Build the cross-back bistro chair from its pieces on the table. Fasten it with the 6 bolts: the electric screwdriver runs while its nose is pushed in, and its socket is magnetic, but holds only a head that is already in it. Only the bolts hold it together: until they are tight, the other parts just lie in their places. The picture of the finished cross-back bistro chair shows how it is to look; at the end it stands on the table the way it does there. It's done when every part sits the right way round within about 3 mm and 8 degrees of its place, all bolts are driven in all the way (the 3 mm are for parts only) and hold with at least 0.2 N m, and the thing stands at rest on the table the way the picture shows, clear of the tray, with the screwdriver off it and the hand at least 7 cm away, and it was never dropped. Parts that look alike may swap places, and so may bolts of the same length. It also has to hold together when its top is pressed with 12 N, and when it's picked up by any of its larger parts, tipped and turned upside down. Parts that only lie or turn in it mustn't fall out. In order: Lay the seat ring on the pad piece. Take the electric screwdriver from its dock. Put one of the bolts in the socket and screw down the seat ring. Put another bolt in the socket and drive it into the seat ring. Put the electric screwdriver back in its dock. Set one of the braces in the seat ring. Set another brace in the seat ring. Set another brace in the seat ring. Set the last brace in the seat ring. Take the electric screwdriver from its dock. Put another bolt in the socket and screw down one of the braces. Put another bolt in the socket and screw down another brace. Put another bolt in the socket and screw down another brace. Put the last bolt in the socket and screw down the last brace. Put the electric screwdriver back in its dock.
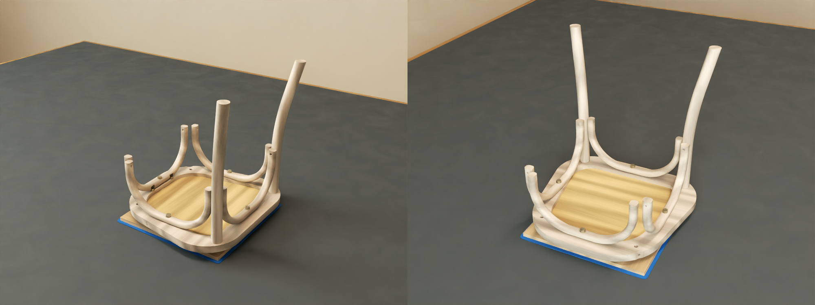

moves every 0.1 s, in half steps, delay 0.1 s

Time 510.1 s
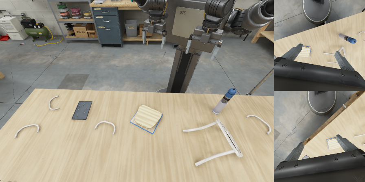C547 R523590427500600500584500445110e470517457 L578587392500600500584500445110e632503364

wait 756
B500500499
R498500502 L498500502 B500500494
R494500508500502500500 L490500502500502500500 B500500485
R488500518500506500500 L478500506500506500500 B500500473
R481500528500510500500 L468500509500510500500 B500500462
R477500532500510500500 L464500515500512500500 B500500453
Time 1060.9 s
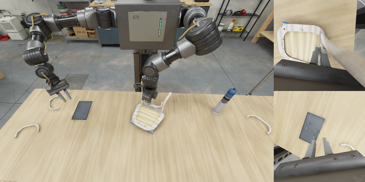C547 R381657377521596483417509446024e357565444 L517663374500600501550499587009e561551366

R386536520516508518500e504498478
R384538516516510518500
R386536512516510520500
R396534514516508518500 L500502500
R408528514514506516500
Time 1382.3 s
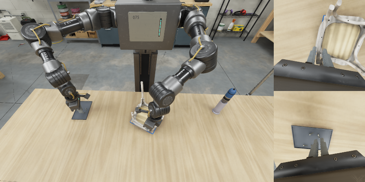C547 R407669364500600501530501405009e377565404 L514664335484598510550500587022e569570365

L506454498
L508452498
L508454498
L508460496
L516462498500498500500
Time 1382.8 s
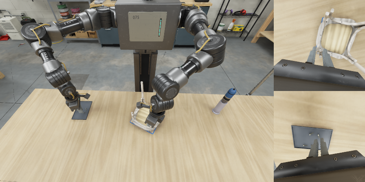C547 R407669364500600501530501405009e377565404 L516653334484598509550500587022e572563364

L532462503500492498540
L558464513500486496540
L582470524502480494540
L597470530502474494531
L603470532502472494500
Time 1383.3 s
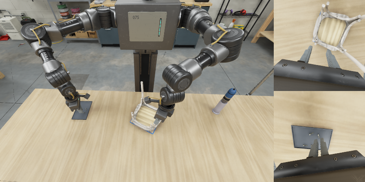C547 R407669364500600501530501405009e377565404 L531645338486599508538498592062e589557364

L607470532502472494500
L613474532502472494500e603466528
L617474532502470494500
L617470534502470494500
L617466534502470492500e595460544
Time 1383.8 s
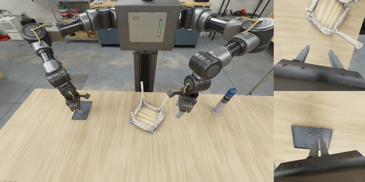C547 R407669364500600501530501405009e377565404 L558638346489599505514496599065e616551372

L613468532502470492500e585454550
L611470530502472494500
L607476532502472494500
L605472530500472494500e575470559
L609474532500470494500e571464563
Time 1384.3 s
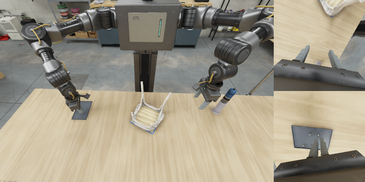C547 R407669364500600501530501405009e377565404 L585631354493600504490496599065e636543385

L611470534500470494500
L613470536500470494500
L615470536498470494500e570494581
L615472536498470494500e560486583
R500498500 L605476532500472494500
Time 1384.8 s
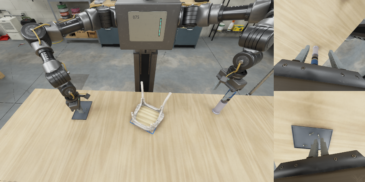C547 R407669364500600501530501405009e377565404 L612624362497600501465498594065e654538405

L596476526500474494500
L578482520500480494500
L556488513500486496500
L532494507500492498500
hold
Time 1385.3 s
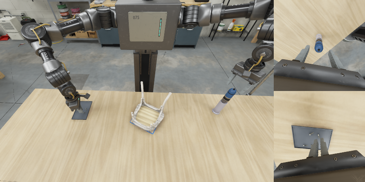C547 R407669364500600501530501405009e377565404 L629620367499600500451499587065e662540416

hold
hold
hold
hold
hold
hold
L500500500
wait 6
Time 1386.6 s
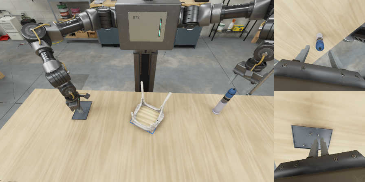C547 R407669364500600501530501405009e377565404 L630620367500600500450499587065e662540416

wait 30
L500504500
L500514502
L500528504e502506500
L502546506
L502560506500500500484
L502568504
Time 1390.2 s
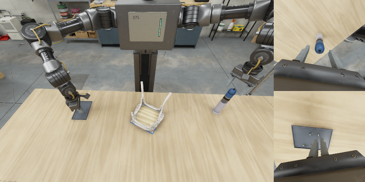C547 R407669364500600501530501405009e377565404 L630628368500600501450499587065e662543415

L502564502
L500554502
L498540502
L498524500498500500500
L498512498
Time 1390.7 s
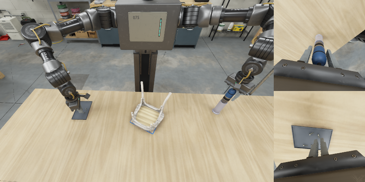C547 R407669364500600501530501405009e377565404 L630640368500600501450499587049e662548413

hold
hold
L500500500500500500460
L500500502500500500460
L500500502500500500460
L500500500500500500463
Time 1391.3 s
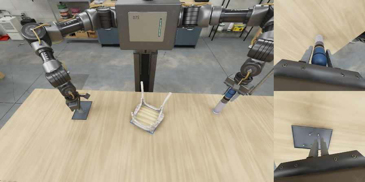C547 R407669364500600501530501405009e377565404 L630641368500600500450500587037e662549413

hold
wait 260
R500502500 L500498502
R500508502 L498492502
R500516502 L498478502
R500524502 L498452500e498474506
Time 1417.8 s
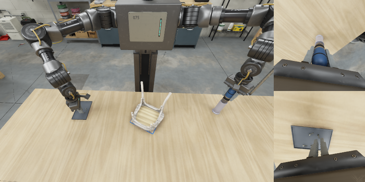C547 R407671364500600501530501405009e377566404 L630640368500600500450500587036e662548414

R502530502 L498428498
R500530504 L498410500
R498522502 L500406502
R498510500 L500408502e496456514
R500504500 L500414502
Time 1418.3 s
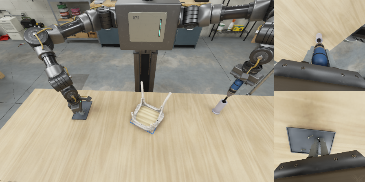C547 R407676365500600501530501405009e378569403 L630620368500600500450500587036e662540417

L500432500e492456508
L500454498
L502478498
hold
hold
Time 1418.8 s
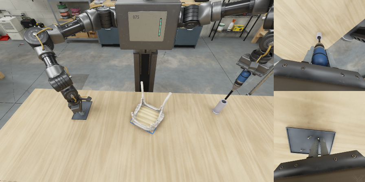C547 R407676365500600501530501405009e378569403 L630610368500600500450500587036e661534418

R500500500500500500491
hold
hold
hold
hold
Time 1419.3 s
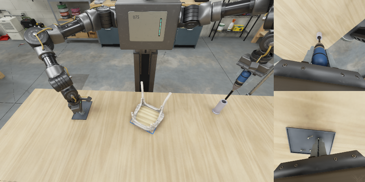C547 R407676365500600501530501405002e378569403 L630610368500600500450500587036e661534418

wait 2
R500498502
R500494500
R500480500
R500468498
R500466500
R500476500
R500488500
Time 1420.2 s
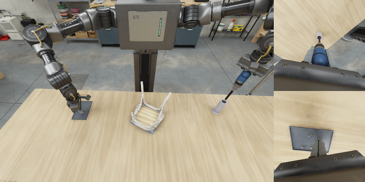C547 R407671364500600501530501405002e377566404 L630610368500600500450500587036e661534418

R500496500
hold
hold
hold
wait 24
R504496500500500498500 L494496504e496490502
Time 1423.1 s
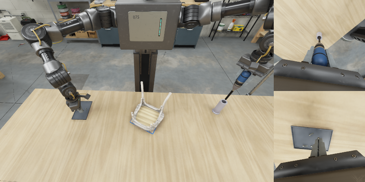C547 R407670364500600501530501405002e377565404 L630610368500600500450500587036e661534418

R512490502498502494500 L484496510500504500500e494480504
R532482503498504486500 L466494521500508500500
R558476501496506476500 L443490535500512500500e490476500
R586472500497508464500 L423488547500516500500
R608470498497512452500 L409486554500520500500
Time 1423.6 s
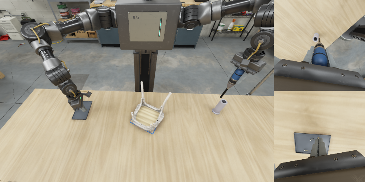C547 R415666364511599499527496404002e376565406 L622610372500600500455500589036e660530419

R622470496497514444500 L399486556500522500500
R626468496497514442500e486524522 L389488552500524502500e457456461
R626466498497514442500 L387488540502528502500
R626464500499512440500 L390486524502530502500
R628464502501512440500 L390484512502532502500
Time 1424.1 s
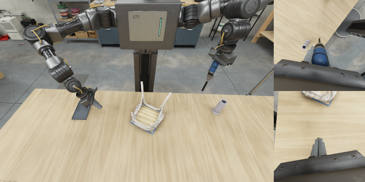C547 R448658364557582493510485402002e372572411 L594607384500600500477500597036e648519408

R624462500501510444500 L388480502500534502500
R622462500503510444500 L386480498500536500500
R626462500503510442500 L382480494500536500500
R624464502503508442500e526570489 L382482494500536502500
R626460502505506440500 L382480496500536502500
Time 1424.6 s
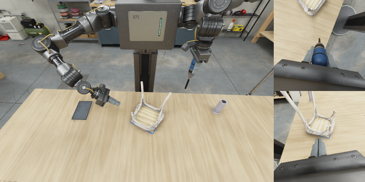C547 R478648364587548489495486401002e376586411 L567603383500600500506500600036e624510393

R622460502505506440500 L390480496500536502500e397472468
R622458502505506440500 L394480492500532500500
R614462502505504442500 L396482482500530502500
R600466502505504448500 L399484468500526502500
R580474502505502456500 L399482454500524502500
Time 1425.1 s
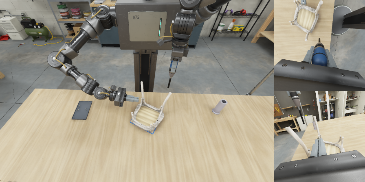C547 R506639364599504488488495401002e389607407 L541599380500600500532500595036e599505386

R562482501505502468500 L397480444498522500500e398494488
R538490501502500480500 L401482444498520500500
R518494502 L411484446498518500500
L429488455498516502500
L451492465498510502500
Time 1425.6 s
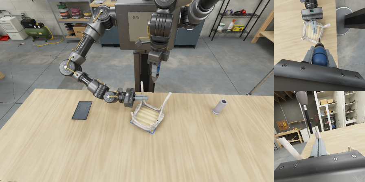C547 R514636365599489487487500401002e397616407 L519595367500600500548500588036e577505383

L468494477500506502500
L486496492500502500500
L496496498
hold
hold
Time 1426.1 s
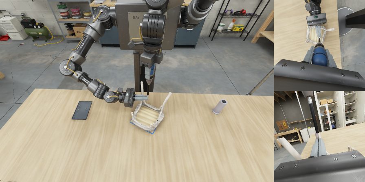C547 R514636365599489487487499401002e397616407 L514595364500600500550500587036e572506383

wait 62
R502496500
R502490498
R504486498
R502486498
R502484500502500500500
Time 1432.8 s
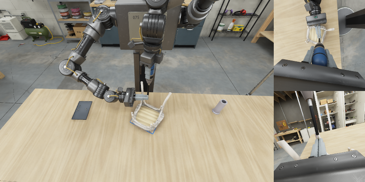C547 R515634364599489487487500401002e396615406 L514595364500600500550500587036e572506383

R500484500
R502488500
hold
R506496500
hold
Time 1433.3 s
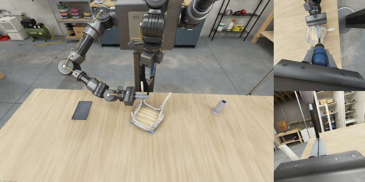C547 R515632364599489487487500401002e396614406 L515594364500600500550500587036e572505383

R504496500500500506500
R500498500502500514500
R498498500502500522500
R498498502504500524500
R498498502504500524500
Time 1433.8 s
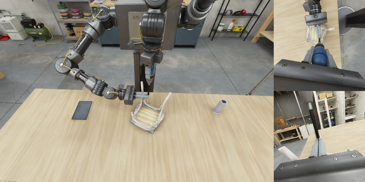C547 R515632364599502487487500401002e394608404 L515594364501600500550500587036e572505383

R496498500504500524500
R496500500502500516500
hold
L500500502500490502500
R500498500 L500500500500478500500
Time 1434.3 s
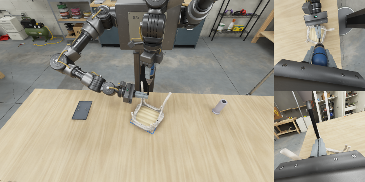C547 R514633364598514487487500401002e392603402 L515594364500600500548500588036e572506383

L500500500500468500500
L500500500502462500500
L502500500500460502500
L502500502500458500500e504502498
L500500502500458500500
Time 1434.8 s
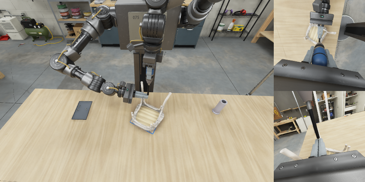C547 R514633364598514487487500401002e392603402 L515595364500600500519500598036e573507382

L500500502500458500500
L498498502500460500500
L500498502500460500500
L500500502502460500500
L500498502502460500500
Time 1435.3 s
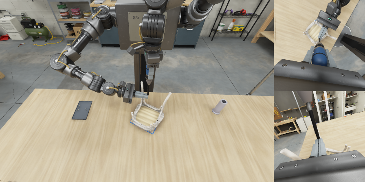C547 R514632364598514487487500401001e392603402 L514595364500600500485500599036e573509381

L500498502502458500500
L500498502500458500500
L502498502500458502500
L502498502500460502500
L500498502502460500500
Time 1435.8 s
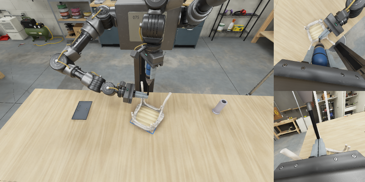C547 R514632364598514487487500401001e392603402 L515595364499600500452500588036e574511379

L500498502502462500500e494494504
L498498502502480500500
L498498502500502500500e496482512
R500498500 L500498502500520500500
L502498502500528500500
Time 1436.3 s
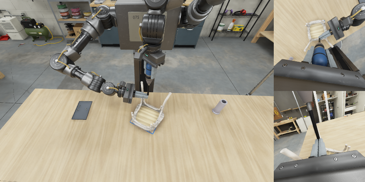C547 R514632364598514487487500401001e392603402 L514595364500600500443500582036e573508381

L502498502502520500500
L500498502502510500500
R500498498
hold
hold
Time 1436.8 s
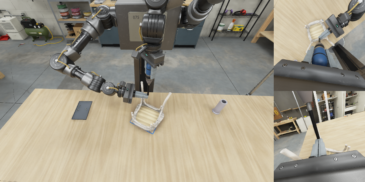C547 R514632364598514487487500401001e392603402 L514595364500600500450500587036e573508381

hold
hold
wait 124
R500500500500500500514
R500500500500500500512
hold
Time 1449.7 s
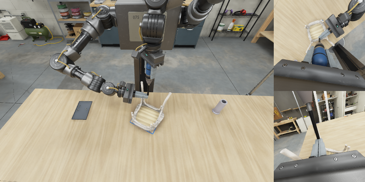C547 R514632364598514487487500401006e392603401 L514595365500600500450500587036e573508381

hold
hold
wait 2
R496498504
R490498504
R476500506508502502500e480486510
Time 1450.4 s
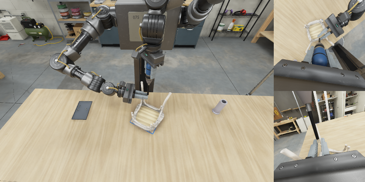C547 R513632364598514487487500401012e391603402 L514595365500600501450499587036e573508381

R462504509520504502500 L502498500
R450512509538508507500 L504508496500498500500
R442520507554510511500 L510520490500494500500
R436526505574516513500 L520544476500488500500
R434530505586522516500 L533564463498484500500
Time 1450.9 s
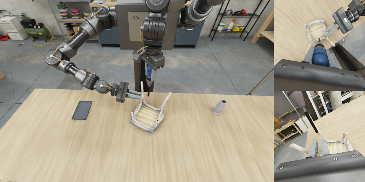C547 R503635366596523487480527406012e385599406 L515597363500600501448499586036e573510380

R434530505590528518500e468460517 L541580455500480500500
R438526505586532518500 L541584451500480500500
R436528507586536518500 L541586451500480500500e515556472
R432532507586542518496 L537584453498480498500
R424532503584546518500 L531572463498484498500
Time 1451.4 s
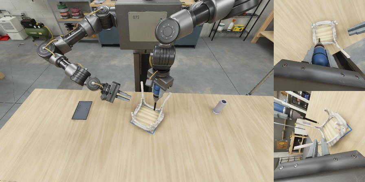C547 R485643367587548488451579463012e376589411 L526620351500600501434500575036e579525372

R422530502582550520500e480464512 L524556474498488500500
R426528503578552520500 L514536488
R432528503574554519500 L508520496
R434530505572560519500 L502508500500500500500
R432528505570564521500
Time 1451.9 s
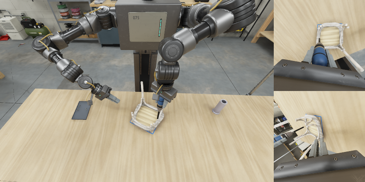C547 R467650367572569490440569540007e372583414 L529629347500600500430500571036e580532369

R430528505568568521500
R428530503566572521500
R430528503560574523500
R430524503552574523500e498482496
R428522505550576523500
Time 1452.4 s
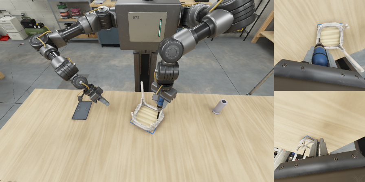C547 R450657368552585492474525593007e371579415 L529629347500600500430500571036e580532369

R424524505548580523500
R428524505544582523500
R432524507538582525500
R432526507534584525500
R428524509529588527500e504494492
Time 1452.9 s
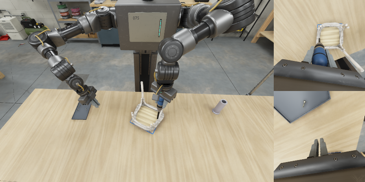C547 R432663369530595495540492591007e371578414 L529629347500600500430500571036e580532369

R426524509525592526500
R424522507521594528500
R432520507517586526500
R438514505514576524500
R456510503508558518500 L500498500
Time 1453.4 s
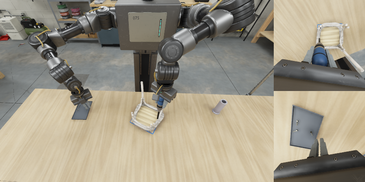C547 R415668371506600499592495539007e372578413 L529629347500600500430500571036e580532369

R470508501504540514500e506494490
R484506502502522508500
hold
hold
hold
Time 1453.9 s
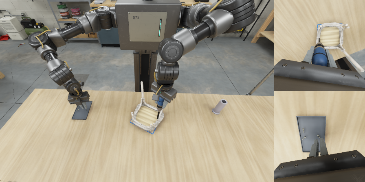C547 R411669371500600500598500521007e373577411 L529629347500600500430500571036e580532369

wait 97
L500498500
L500500500
L502502500
L502504500
L502504502
L500504502
L500502502
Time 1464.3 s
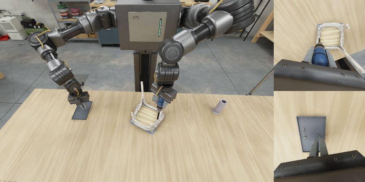C547 R411669371500600500598500521007e373577411 L529630347500600500430500571036e580533369

hold
hold
hold
hold
hold
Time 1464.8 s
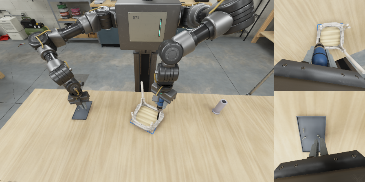C547 R411669371500600500598500521007e373577411 L529631347500600500430500571036e580533369

hold
hold
hold
hold
hold
hold
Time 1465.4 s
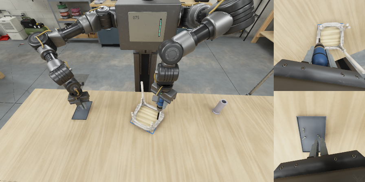C547 R411669371500600500598500521007e373577411 L529631347500600500430500571036e580533369

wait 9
L500500500
L502502500
L502504502
L502504502
hold
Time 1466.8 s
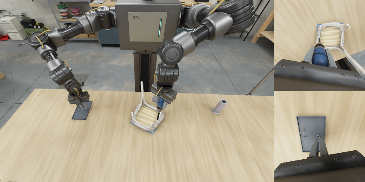C547 R411669371500600500598500521007e373577411 L529632347500600500430500571036e580534368

L500502502
L500502502
L502502500
L502500500
L502500500
